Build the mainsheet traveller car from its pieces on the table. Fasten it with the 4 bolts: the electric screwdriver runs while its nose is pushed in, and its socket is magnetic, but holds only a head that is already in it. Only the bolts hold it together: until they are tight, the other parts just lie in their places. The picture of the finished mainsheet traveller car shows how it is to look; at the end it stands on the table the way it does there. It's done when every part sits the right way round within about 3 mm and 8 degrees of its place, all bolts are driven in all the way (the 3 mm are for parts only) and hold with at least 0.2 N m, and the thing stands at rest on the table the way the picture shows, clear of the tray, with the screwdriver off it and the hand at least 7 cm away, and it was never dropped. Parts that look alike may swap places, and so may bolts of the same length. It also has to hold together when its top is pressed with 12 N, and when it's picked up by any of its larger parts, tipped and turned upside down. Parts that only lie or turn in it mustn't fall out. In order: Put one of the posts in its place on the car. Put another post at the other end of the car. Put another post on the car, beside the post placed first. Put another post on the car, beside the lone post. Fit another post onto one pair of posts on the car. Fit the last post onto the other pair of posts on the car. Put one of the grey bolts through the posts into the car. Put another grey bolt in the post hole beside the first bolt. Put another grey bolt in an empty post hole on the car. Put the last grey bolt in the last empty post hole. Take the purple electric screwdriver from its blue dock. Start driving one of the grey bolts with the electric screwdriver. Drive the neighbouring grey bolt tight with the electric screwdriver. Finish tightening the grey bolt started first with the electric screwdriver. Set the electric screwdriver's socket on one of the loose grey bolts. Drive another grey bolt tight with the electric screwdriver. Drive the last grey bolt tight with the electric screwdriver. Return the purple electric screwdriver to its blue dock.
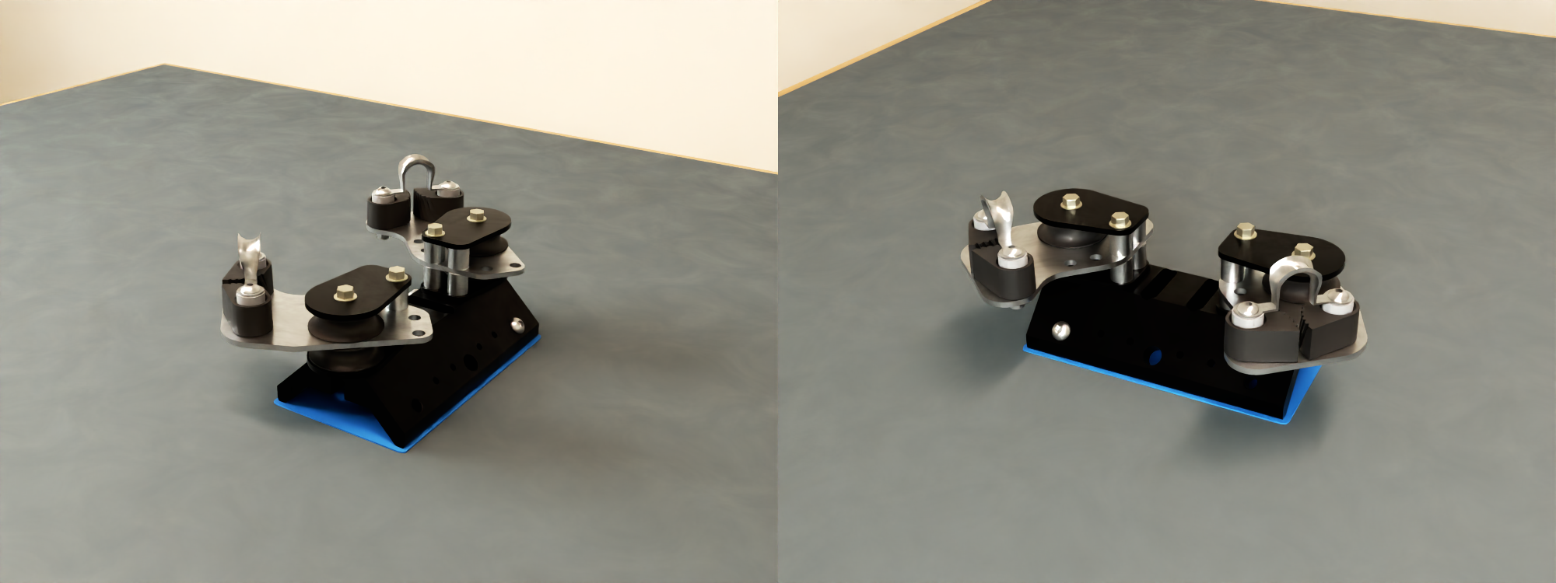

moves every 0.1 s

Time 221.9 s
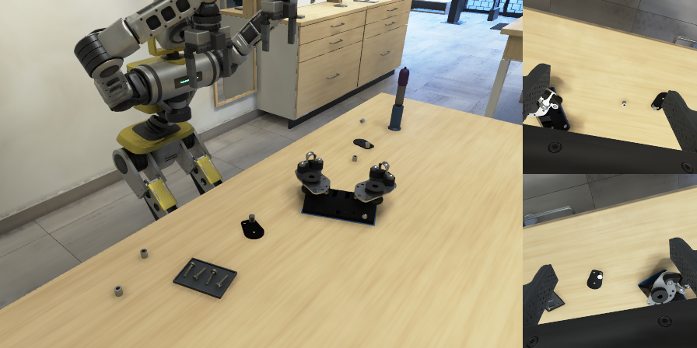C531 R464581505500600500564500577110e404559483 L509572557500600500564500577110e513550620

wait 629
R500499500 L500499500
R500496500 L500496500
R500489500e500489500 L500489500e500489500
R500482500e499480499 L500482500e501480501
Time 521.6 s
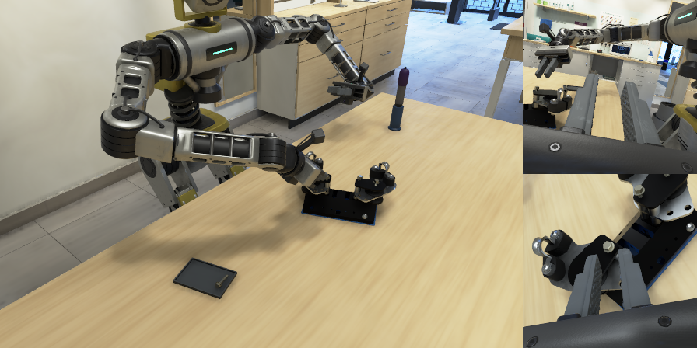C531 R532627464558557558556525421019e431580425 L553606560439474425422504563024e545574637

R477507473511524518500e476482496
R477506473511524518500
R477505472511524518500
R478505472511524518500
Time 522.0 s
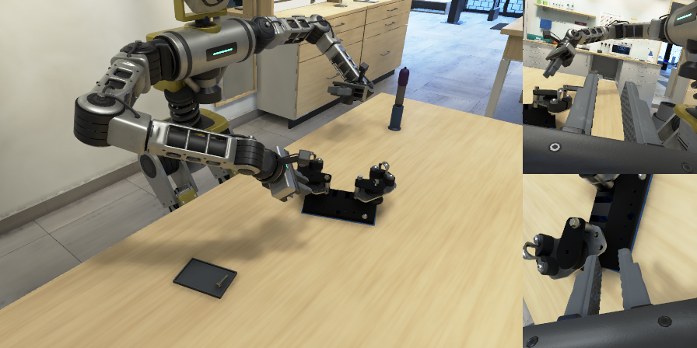C531 R523629452561564547516548414019e421572424 L553606560439474425422504563024e545575637

R478505472511524518500
R478504472511523518500
R478505473511523518500
R477506473511524518500
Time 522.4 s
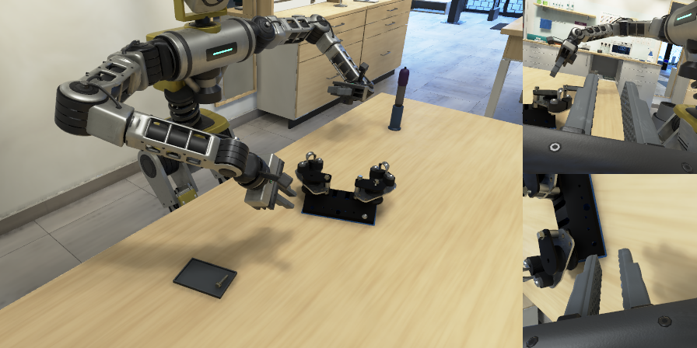C531 R513631440557573537473560425019e414567424 L553606560439474425422504563024e545575637

R476506473511524518500e491488502
R475505472512524518500
R475505473512524518500
R474505474511524518500
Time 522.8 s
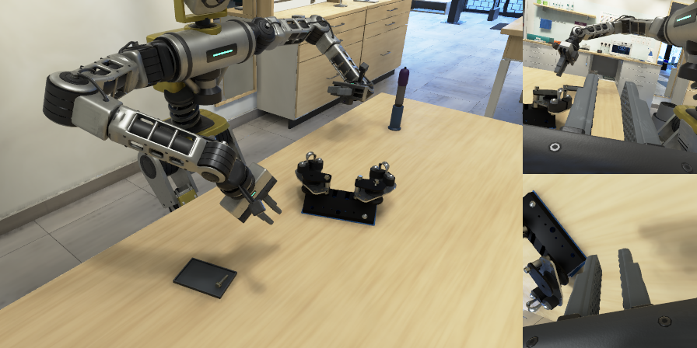C531 R503634429549581532434558453019e410563425 L553606560439473425422504563024e545575638

R475505475511523519500
R475505474511523519500e498500500
R475505474511524518500
R475505474511524518500
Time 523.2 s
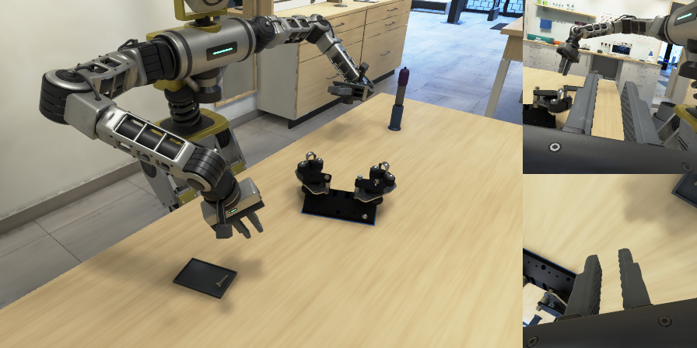C531 R492636418537588531410542489019e409563425 L553606560439474425422504563024e545574637

R476504475511523518500
R476504475511523518500e506504499
R476505477510522517500
R478508479509520516500
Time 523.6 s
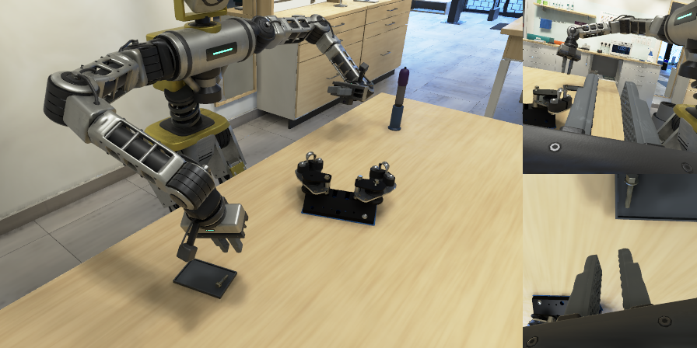C531 R481638407524591535405516526019e411564425 L553606560439474425422504563024e545575637

R484515484507515512500
R490525489505510508500
R494525495502506504500
R498519498
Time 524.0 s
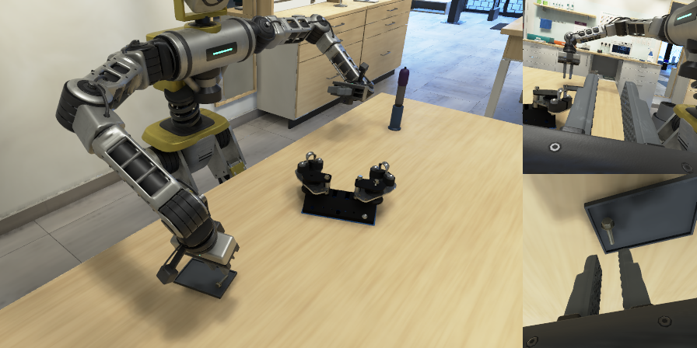C531 R476646402519590538410500543019e416567424 L553606560439474425422504563024e545575637

R500510500
hold
R500500500
hold
hold
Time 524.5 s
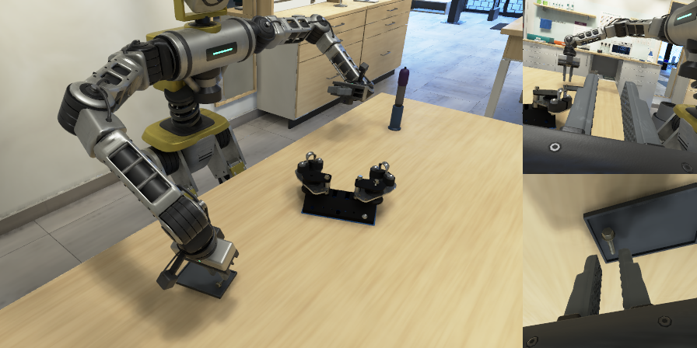C531 R476649402519591538410501543019e417569424 L553606560439474425422504563024e545575637

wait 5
R500502500
R499506501500501500500
R499510501501502500500
R499512501501502501500
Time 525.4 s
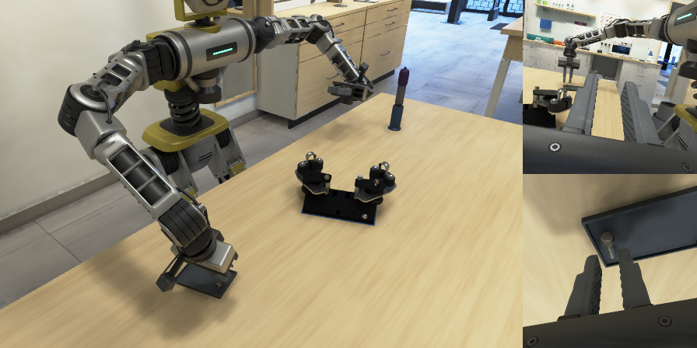C531 R476651402519590538410501544019e417570424 L553606560439474425422504563024e545575637

R500511501500502501500
R500508501
R499506500
R500506500
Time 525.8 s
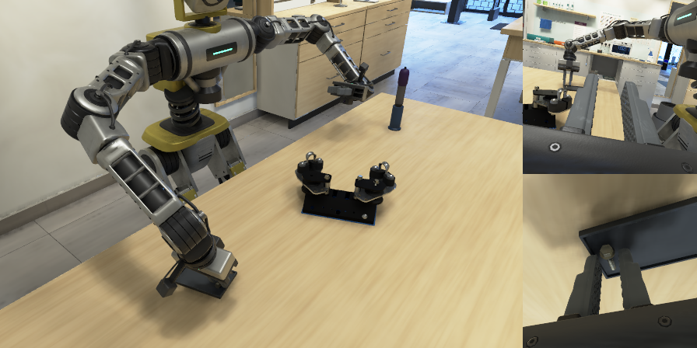C531 R476655402519591538411500546019e418571424 L553606560439474425422504563024e545575637

R500504500
R500502500
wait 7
R500502500500500500482
hold
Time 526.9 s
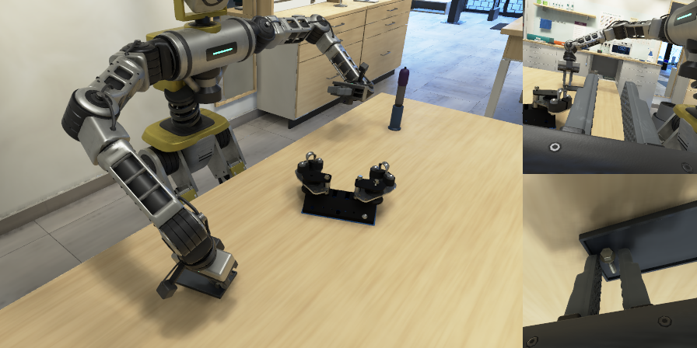C531 R476655402520591537411500546017e418572424 L553606560439474425422504563024e545575637

hold
hold
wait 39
R499498501
R499492501
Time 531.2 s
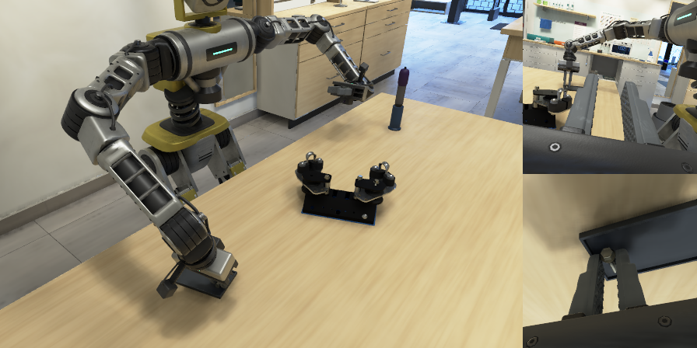C531 R476655402519591538411500546014e418571424 L553606560439474425422504563024e545575637

R501478502499499500500
R503467504497497500500
R508465512493494499500
R513471522488490498500
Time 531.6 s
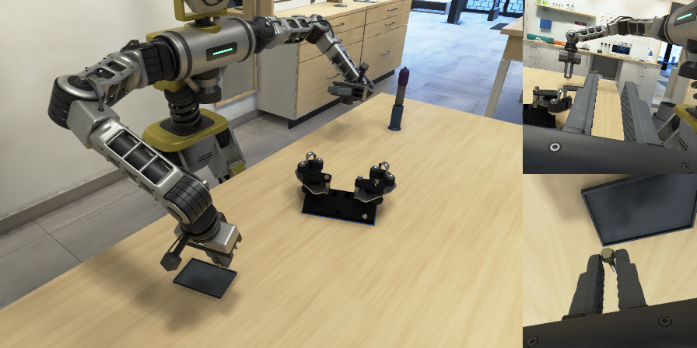C531 R478642406518593532408504540014e413565425 L553606560439474425422504563024e545575637

R517480532483487498500
R521487538479484498500
R523492541478483497500e499493501
R523493542478482497500e506498499
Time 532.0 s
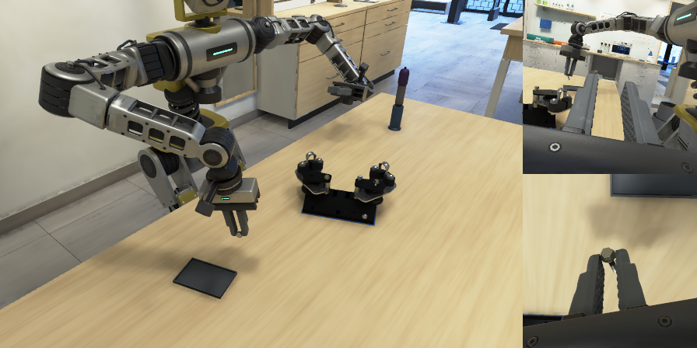C531 R487637422517598506402516514014e409559426 L553606560439474425422504563024e545575637

R523493542478482497500
R523492541478482497500
R523492541477482497500
R523491541477482497500
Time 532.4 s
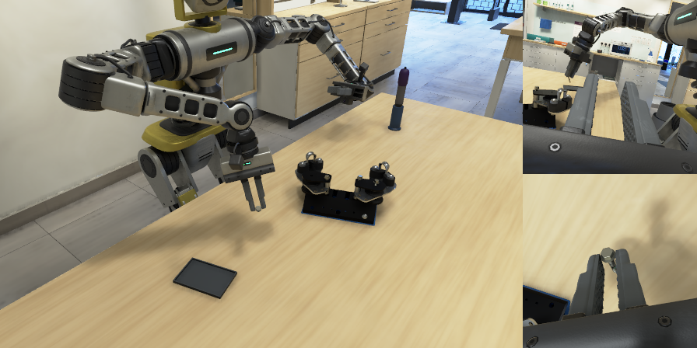C531 R496633440523595478404519481014e419556425 L553606560439474425422504563024e545574637

R524491543477483497500e556486506
R525491544477483497500
R526491544477482498500
R526490543478482498500e572493528
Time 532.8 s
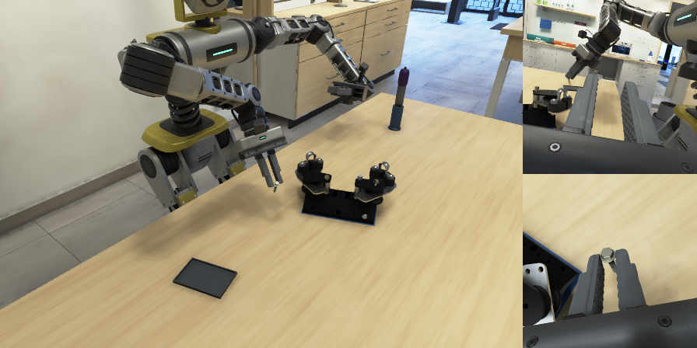C531 R507629459535582455413511452014e446552430 L553606560439474425422504563024e545575637

R526489543478483497500
R525488544478483497500e565496544
R523490542479484497500e556495549
R521490537481485498500e545492550
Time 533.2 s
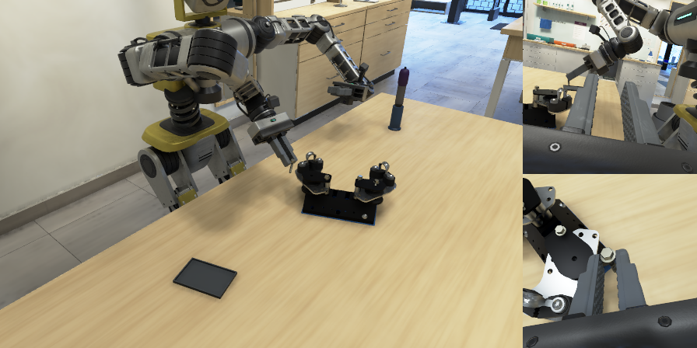C531 R517625477551564443428496431014e473549448 L553606560439474425422504563024e545575637

R517493530484488498500
R513497524488490499500
R508505515493494499500
R503511507
